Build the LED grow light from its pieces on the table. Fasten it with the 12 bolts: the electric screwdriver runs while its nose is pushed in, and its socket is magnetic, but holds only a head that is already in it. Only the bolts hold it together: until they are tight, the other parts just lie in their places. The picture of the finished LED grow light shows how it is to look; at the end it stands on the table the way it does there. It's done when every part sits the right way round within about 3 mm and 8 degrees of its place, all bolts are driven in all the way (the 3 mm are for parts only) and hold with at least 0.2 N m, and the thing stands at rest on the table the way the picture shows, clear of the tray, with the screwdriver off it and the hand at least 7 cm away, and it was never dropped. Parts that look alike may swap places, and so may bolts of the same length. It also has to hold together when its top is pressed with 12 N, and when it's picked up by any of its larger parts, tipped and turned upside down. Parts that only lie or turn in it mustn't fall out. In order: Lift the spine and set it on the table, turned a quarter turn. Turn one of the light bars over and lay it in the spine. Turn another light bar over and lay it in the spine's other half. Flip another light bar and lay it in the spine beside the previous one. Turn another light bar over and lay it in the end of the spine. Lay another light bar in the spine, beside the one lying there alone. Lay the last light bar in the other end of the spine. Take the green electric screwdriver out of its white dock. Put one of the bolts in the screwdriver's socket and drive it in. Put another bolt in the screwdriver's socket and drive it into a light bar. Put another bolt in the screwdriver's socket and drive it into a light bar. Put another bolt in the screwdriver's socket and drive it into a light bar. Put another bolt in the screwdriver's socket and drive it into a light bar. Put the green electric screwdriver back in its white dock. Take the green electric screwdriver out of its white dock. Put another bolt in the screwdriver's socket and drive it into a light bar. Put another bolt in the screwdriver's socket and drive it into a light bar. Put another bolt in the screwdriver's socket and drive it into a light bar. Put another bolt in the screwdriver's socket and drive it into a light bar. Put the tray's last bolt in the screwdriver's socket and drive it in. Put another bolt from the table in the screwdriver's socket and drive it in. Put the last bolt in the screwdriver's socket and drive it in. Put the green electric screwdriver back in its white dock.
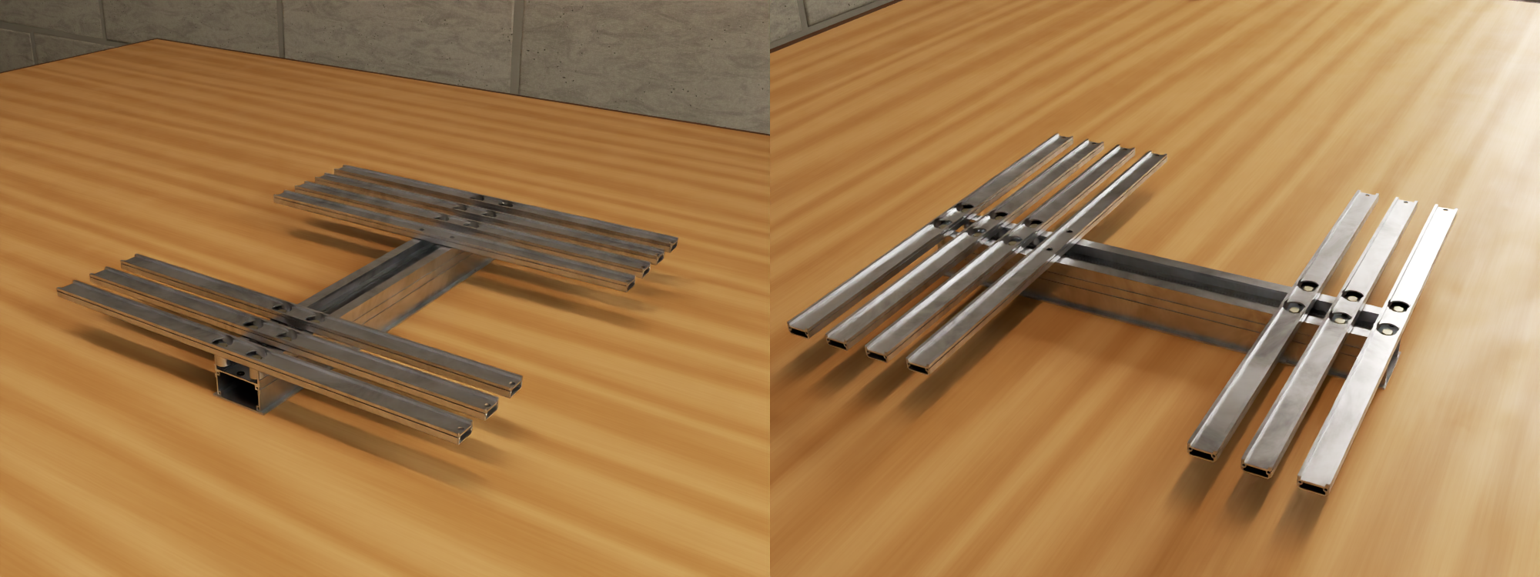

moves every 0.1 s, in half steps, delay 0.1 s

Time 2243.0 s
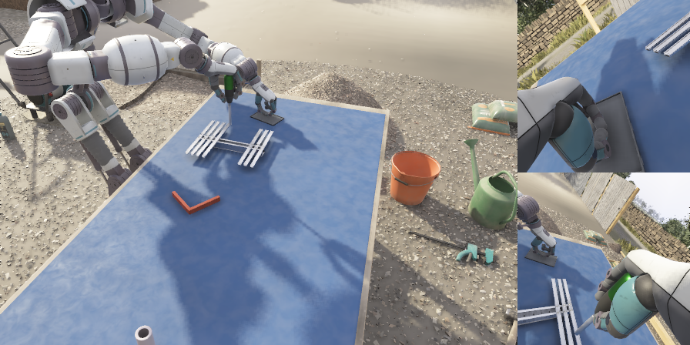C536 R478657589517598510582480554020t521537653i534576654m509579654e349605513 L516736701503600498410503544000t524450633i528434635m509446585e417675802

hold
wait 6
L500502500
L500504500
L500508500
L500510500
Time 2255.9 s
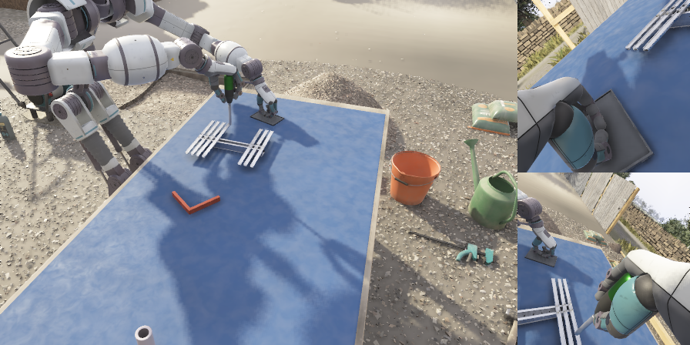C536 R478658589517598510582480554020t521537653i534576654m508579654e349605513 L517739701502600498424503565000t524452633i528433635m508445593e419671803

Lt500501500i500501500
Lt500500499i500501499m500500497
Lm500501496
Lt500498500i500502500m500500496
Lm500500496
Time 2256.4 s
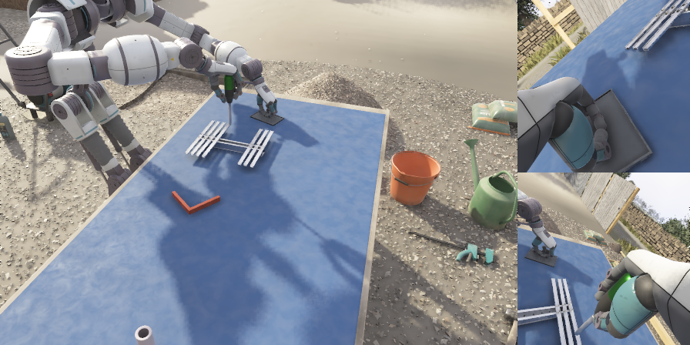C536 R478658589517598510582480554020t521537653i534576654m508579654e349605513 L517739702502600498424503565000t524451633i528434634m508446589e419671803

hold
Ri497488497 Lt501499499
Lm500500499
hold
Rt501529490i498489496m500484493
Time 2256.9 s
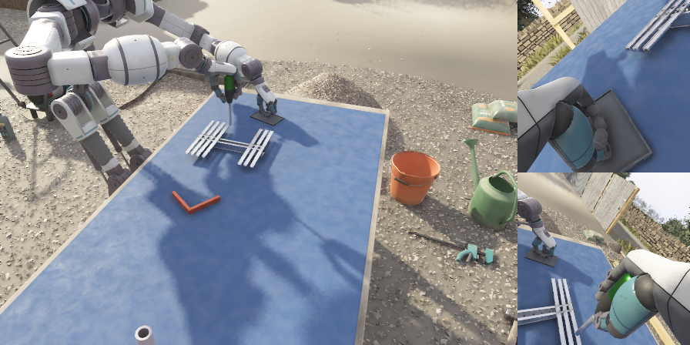C536 R478658589517598510582480554020t521537653i533576655m508579654e349605513 L517739702502600498424503565000t524451633i528435635m509445586e419671803

Rt501528490
Rm500485493
Rt501527491i499490497 Lt500497499i500502499m500500499
Rt501528490
Lm500500499
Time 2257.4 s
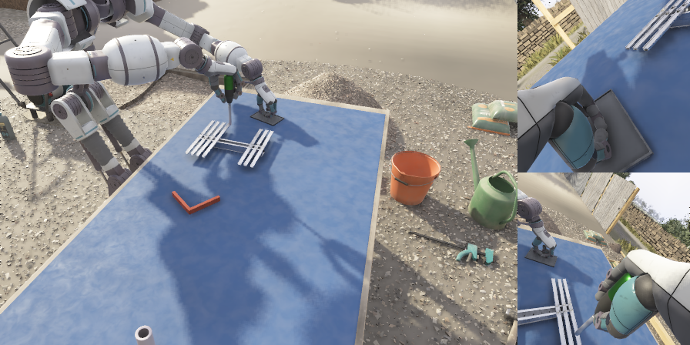C536 R478658589517598510582480554020t521537653i534576655m509579654e349605513 L517739702502600498424503565000t524451633i528435635m509445585e419671803

Ri498489496 L499500501m500500499
L499498501
L500496500i501503499
L500492500
L500490500
Rt501529490 L500488500
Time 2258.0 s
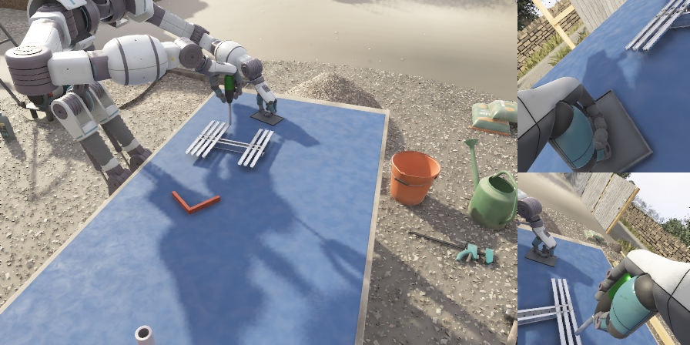C536 R478658589517598510582480554020t521537653i534576654m509579654e349605513 L517738702502600498424503565000t524451633i528435635m509445585e419670804

L500488500
hold
L500496500
hold
hold
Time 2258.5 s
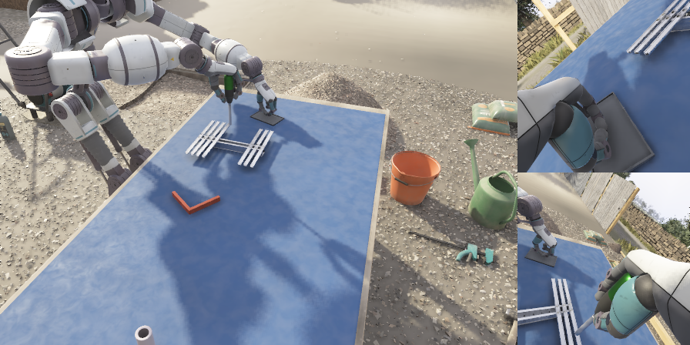C536 R478658589517598510582480554020t521537653i534576654m509579654e349605513 L517736701502600498424503565000t524451633i528435635m509445585e419670804

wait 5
Rt502528490
hold
hold
Rt502529490m499484493
hold
Lt501498499
Rm500484493
hold
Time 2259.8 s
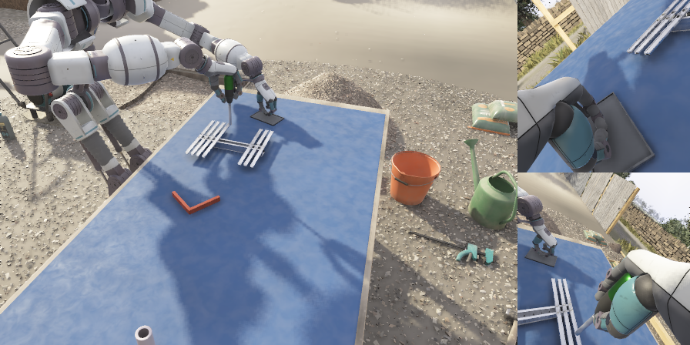C536 R478658589517598510582480554020t521537653i534576654m508579654e349605513 L517736702502600498424503565000t524451633i528435635m509445585e419670804

hold
R503498506500498500500 L500496500
R506498514500494500500 L500490500
R512496528500486500500 L500480500500500497500
R520496540500478500500 L500472500501500496500
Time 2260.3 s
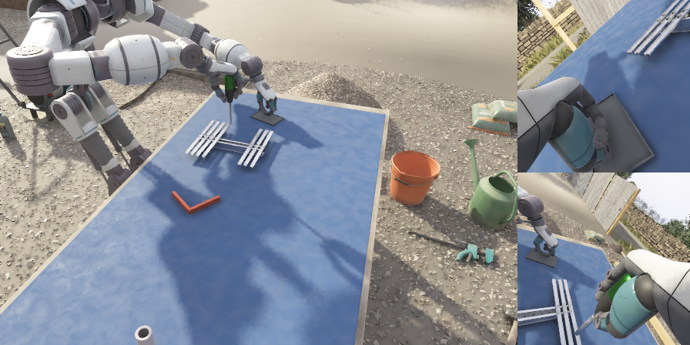C536 R479658592517598510580480557020t521537653i534576654m509579654e351605514 L517734701503600498424504565000t524451633i528435635m509445585e419669804

R527494556500470500500 L498462493503504491500
R533494567500464500500e574508526 L497454486505506483500
R538494574500462500500t502528490 L491454475508510471500
R538494577500460500500 L485458469512514461500
R538492579500460500500 L485458464514518453500
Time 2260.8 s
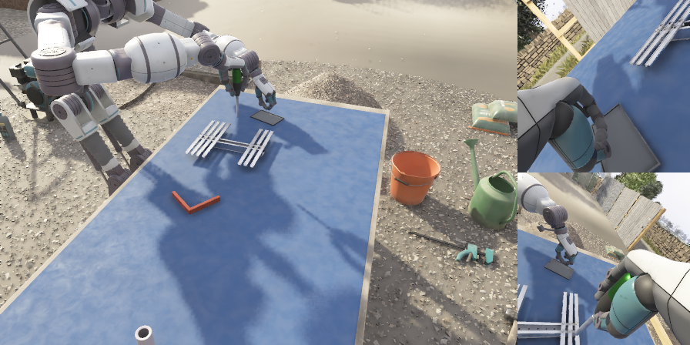C536 R487657608513598515559480579020t521537653i534576654m509579654e370609521 L516724697522598503431514571000t524451633i528435635m509445585e418669807

R538490579500460500500e592514554 L483460459515520449500
R538492579500460500500t503529490 L482466458515520446500
R538490579500460500500 L483464459517520444500i500502498
R538498579499460501500e593516571 L483470462517520444500t501497499i500503498
R539494578500458500500 L487468461517520444500
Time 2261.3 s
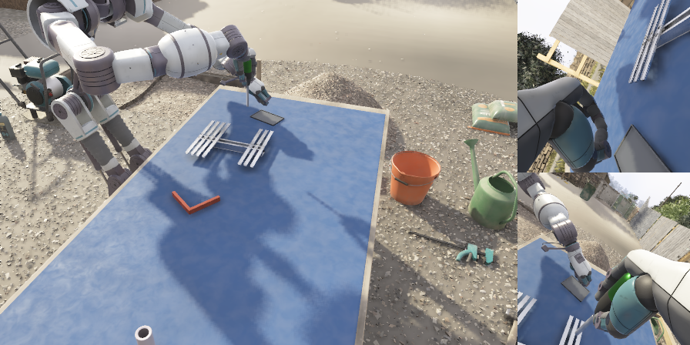C536 R496655629506598518527480594020t522537653i534576654m509579654e393613536 L514713688564576508454530584000t524451633i528435635m509445585e411676806

R538492579500458500500e590504585 L486468459515520446500
R536494581500460500500 L486470462515520446500
R535492582499462499500 L488468464517520444500
R534496584497464500500e579496599 L488474466515520446500
R531500587497470500500 L491476469513518452500
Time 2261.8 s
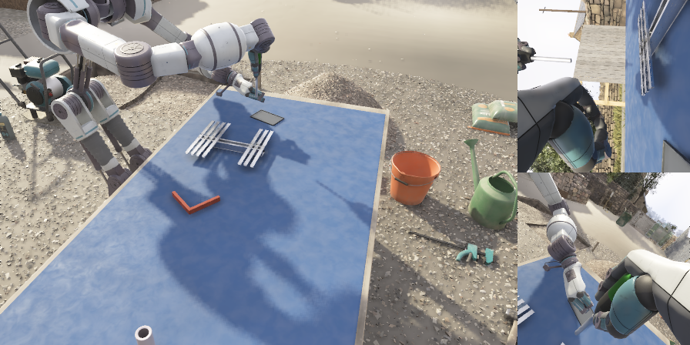C536 R505654649500598520493480598020t522537653i534576654m509579654e414615560 L512703678592538502485532594000t524450633i528435635m509445584e402687801

R525502590500478500500e558494590 L495482476512514461500
R517510587500488500500 L497486483508510474500
R512514577499494499500 L497492489505506483500
R506522561 Le490512493
R503520544
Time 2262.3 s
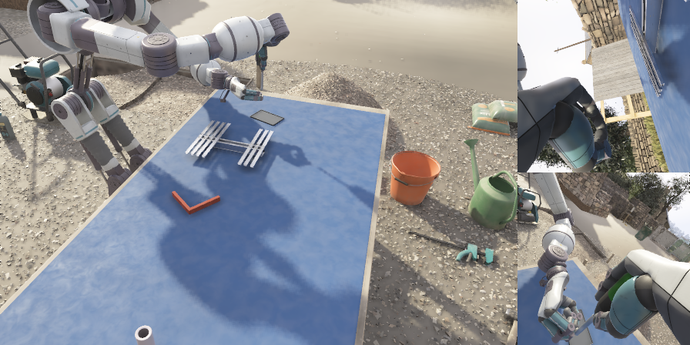C536 R510657670497598519481481596020t522537653i534576654m509579654e425616578 L511699673598518496499527596000t524450633i528435635m509445584e396694797

R501516523
R500512508e502502504
R500506500
hold
hold
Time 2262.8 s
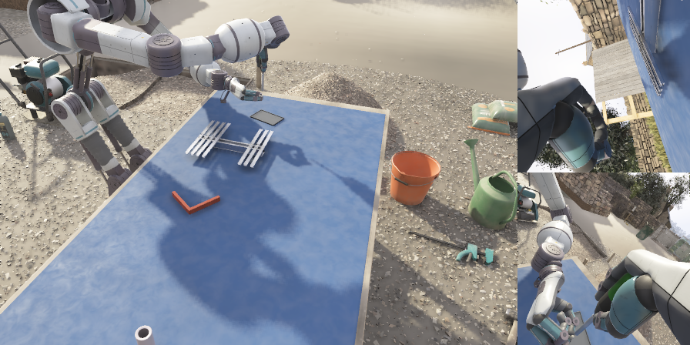C536 R510660672498598519482481596020t522537653i534576654m509579654e426617580 L511699673598518496499527596000t524450633i528435635m509445584e396694797

hold
hold
hold
Lt500497499
hold
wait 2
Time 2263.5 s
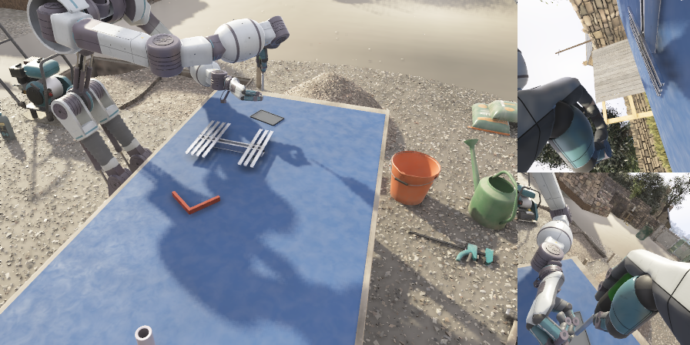C536 R510660673498598519482481596020t522537653i534576654m509579654e426617580 L511699673598518496499527596000t524450633i528435635m509445584e396694797

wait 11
Li501504498
Lt500498499
hold
hold
R500500500
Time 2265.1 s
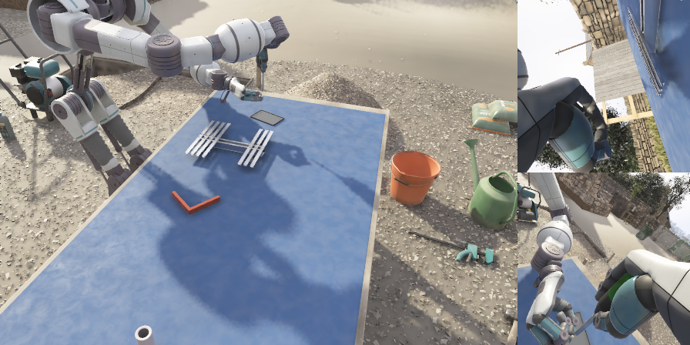C536 R510660673498598519482481596020t522537653i534576654m509579654e426617580 L511699673598518496499527596000t524450633i528436635m509445584e396694797

R500504500
R499512501
R497520500
R497522500
R499518499
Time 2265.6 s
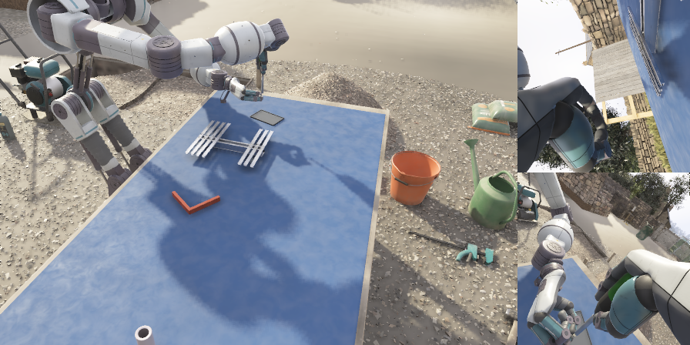C536 R510664673498598519482481596020t522537653i534576654m509579654e426619580 L511699673598518496499527596000t524450633i528436635m509445584e396694797

R499512501
hold
R500502500
hold
R500498500
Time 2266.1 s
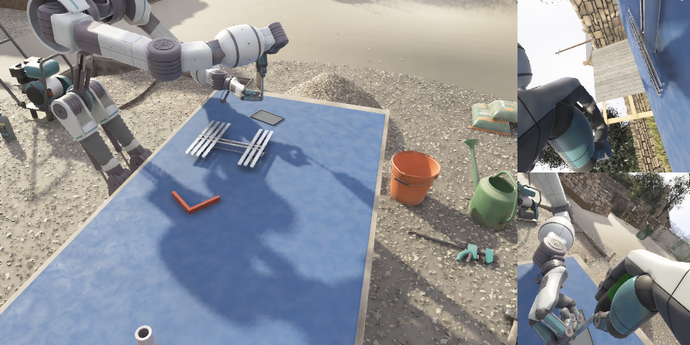C536 R510666673498598519482481596020t522537653i534576654m509579654e425621580 L511699673598518496499527596000t524450633i528436635m509445584e396694797

hold
hold
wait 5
R500500500
hold
R500500500
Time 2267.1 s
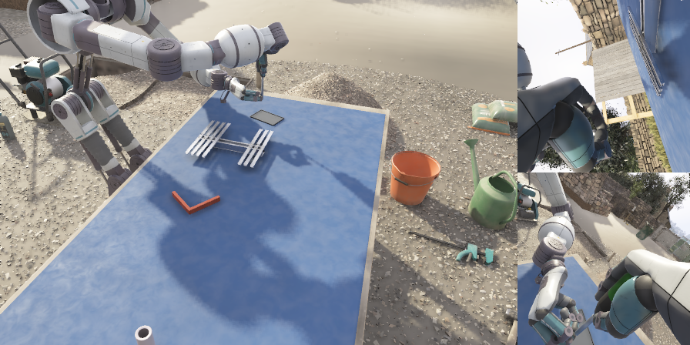C536 R510666673498598519482481596020t522537653i534576654m509579654e425621580 L511699673598518496499527596000t524450633i528436635m509445584e396694797

hold
R499500501
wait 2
R500498500
hold
R501500501t503529490
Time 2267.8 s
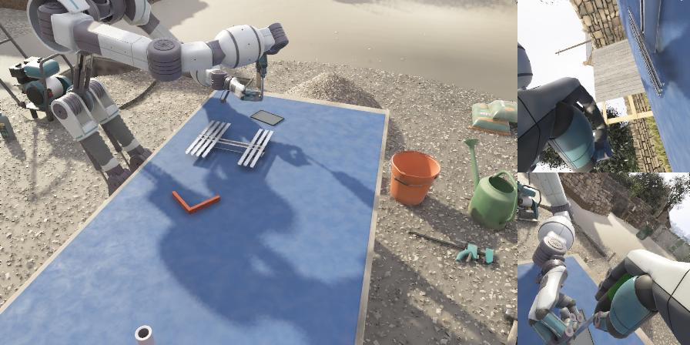C536 R510667673498598519482481596020t522537653i534576654m509579654e425621580 L511699673598518496499527596000t524450633i528436635m509445584e396694797

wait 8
Ri498490497
hold
hold
hold
hold
Rt502528490
R499500499503504500500
R497500500503514500500
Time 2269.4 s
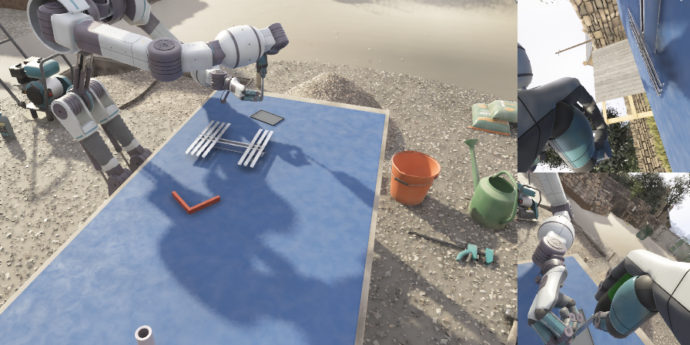C536 R510667673498598519483481597020t522537653i534576654m509579654e425621580 L511699674598518496499527596000t524451633i528436635m509445584e396694797

R496500499500526500500
R497498500500532500500t502529490
R497498500500534500500
R497500500501534499500e479490458
R497500503501532499500
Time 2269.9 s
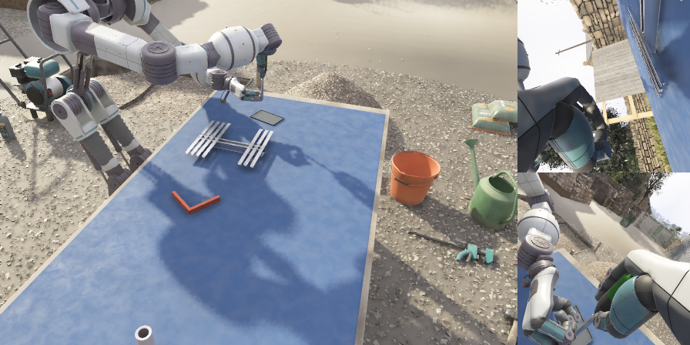C536 R510667673503598519508481598020t522537653i534576654m509579654e421620570 L511699673598518496499527596000t524451633i528436635m509445584e396694797

R496498502501532499500
R497500500500532500500
R497498500501534499500e485470469
R499500501501534499500
R499500501500532500500
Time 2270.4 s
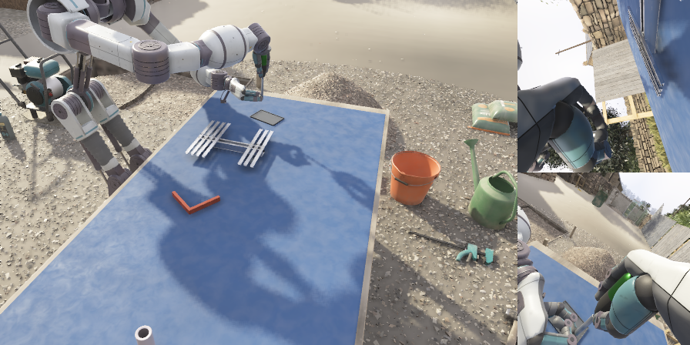C536 R509667674509598518536481591020t522537653i534576654m509579654e416614562 L511699673598518496499527596000t524451633i528436635m509445584e396694797

R499500501500532500500t502528490e491450483
R499498501500532500500
R497498503501532499500
R497500503500532500500
R496500502500532500500t502529490
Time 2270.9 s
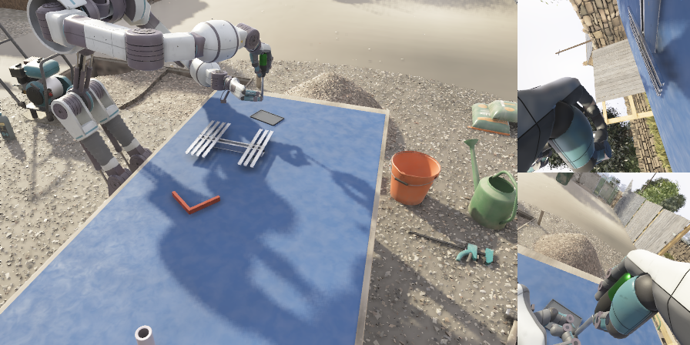C536 R510667674512598515558480579020t522537653i534576654m509579654e415601560 L511699673598518496499527596000t524451633i528436635m509445584e396694797

R499498501500532500500e500448506
R499500501500532500500
R500498503499534499500
R497500503499534499500
R500500503500532500500
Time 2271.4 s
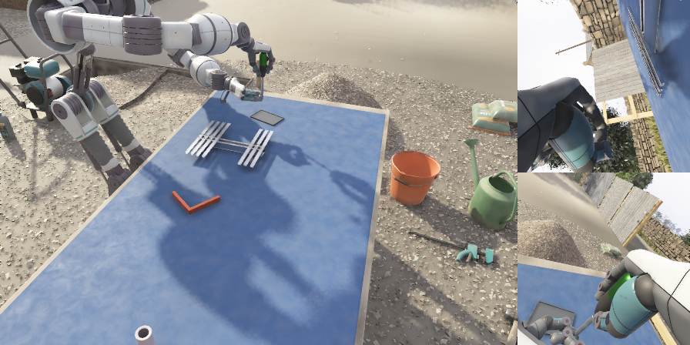C536 R509667674516598511578481560020t522537653i534576654m509579654e415595561 L511699673598518496499527596000t524451633i528436635m509445584e396694797

R500500503500532500500
R501498501500534500500t502528490e510512512
R500500503499534499500
R500500503499534499500
R499498504499532499500
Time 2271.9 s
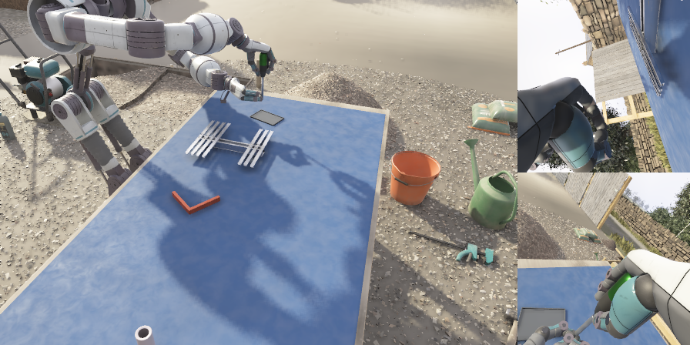C536 R510667674519598506593480532020t522537653i534576654m510579654e418598564 L511699673598518496499527596000t524451633i528436635m509445584e396694797

R499498501500532500500t502529490e515504525
R499500501500532500500
R501500501499534501500
R500502503497534500500
R502500504497534500500e521498536
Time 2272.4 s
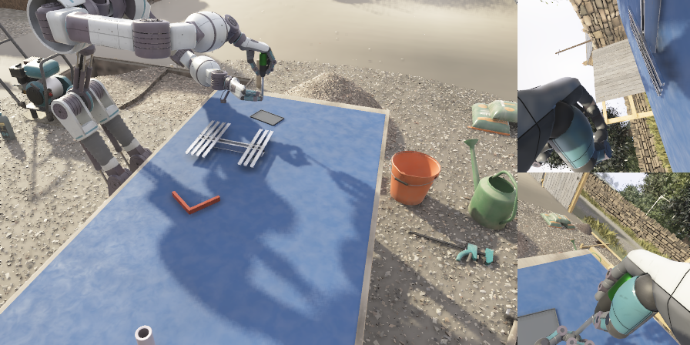C536 R510667675519598501598481508020t522537653i534576654m510579654e422600570 L511699673598518496499527596000t524451633i528436635m509445584e396694797

R499500504499532501500t502528490
R500500503499532501500
R500498503499528501500
R500498500497516500500
R500498500
